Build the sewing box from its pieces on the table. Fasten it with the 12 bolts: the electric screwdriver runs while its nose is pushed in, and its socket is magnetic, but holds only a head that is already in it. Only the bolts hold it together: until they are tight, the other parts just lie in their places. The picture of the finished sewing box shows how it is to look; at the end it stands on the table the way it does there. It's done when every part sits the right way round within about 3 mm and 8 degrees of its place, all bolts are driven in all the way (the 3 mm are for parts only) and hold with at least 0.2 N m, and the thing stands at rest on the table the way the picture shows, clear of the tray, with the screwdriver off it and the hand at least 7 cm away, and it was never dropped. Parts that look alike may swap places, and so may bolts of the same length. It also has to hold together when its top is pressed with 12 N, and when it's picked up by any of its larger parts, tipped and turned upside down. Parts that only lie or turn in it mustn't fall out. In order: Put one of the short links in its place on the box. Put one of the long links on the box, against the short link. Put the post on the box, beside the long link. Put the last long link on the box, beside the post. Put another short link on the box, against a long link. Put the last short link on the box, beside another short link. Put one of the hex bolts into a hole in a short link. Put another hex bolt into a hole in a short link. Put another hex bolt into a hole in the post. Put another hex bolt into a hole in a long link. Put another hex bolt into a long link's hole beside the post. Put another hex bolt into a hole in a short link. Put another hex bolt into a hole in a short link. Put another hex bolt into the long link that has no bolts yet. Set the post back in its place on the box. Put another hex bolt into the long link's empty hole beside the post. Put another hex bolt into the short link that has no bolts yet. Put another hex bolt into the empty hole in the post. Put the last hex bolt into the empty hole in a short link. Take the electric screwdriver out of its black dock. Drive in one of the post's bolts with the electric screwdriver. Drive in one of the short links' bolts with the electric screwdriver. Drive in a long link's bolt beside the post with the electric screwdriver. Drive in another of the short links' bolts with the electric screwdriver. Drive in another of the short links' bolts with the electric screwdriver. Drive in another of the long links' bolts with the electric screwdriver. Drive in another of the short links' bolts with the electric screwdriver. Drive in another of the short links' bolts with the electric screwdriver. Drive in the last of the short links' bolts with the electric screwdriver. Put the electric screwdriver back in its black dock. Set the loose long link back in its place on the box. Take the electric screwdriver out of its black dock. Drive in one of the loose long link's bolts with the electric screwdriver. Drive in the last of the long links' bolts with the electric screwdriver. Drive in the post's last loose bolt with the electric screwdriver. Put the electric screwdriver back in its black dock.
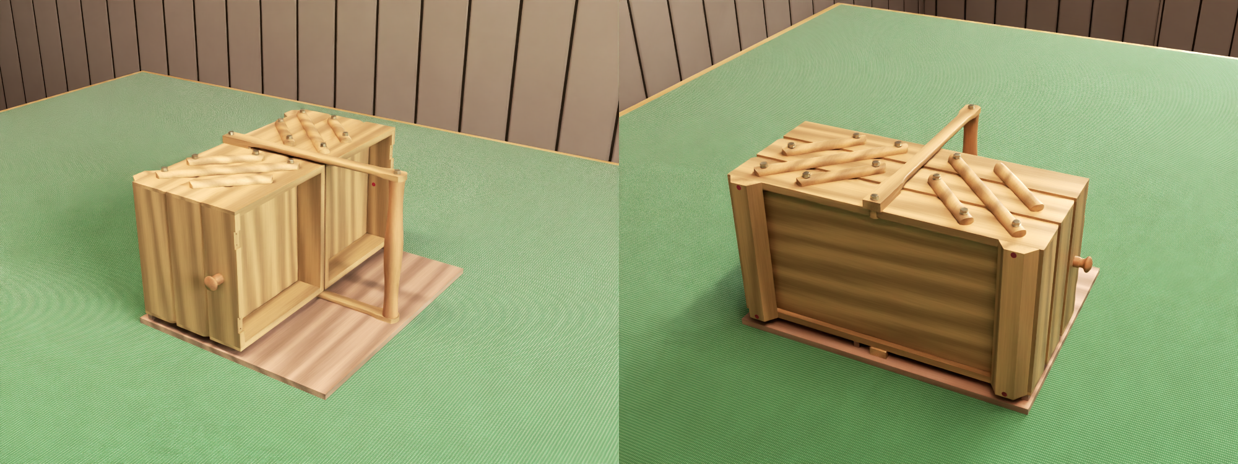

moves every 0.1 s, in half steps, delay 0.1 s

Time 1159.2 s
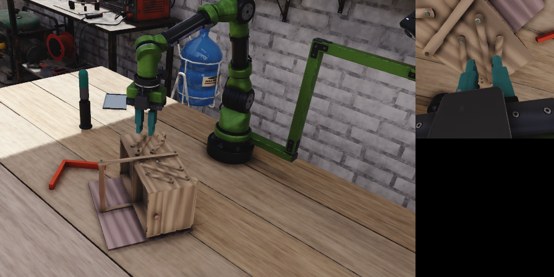C529 R472627478501600500402501519023e527547528

R494518466
R495524478498500501497
R498528488
R501526497
R500520500
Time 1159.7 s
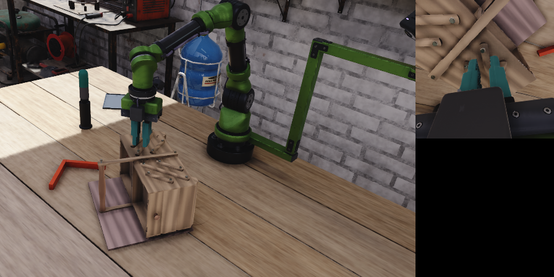C529 R471632471501600500402501519017e524550521

R500514500
R501512502
R499510503501500502503
R499510503
R500508500500500500500
